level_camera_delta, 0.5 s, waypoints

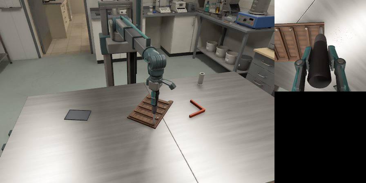R 98 578 798, 1 100 1, -49 1 -87, 31. Base. Camera 773, 0 55 84, 100 0 0

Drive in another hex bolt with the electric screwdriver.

R500505500500500500469 B500500500
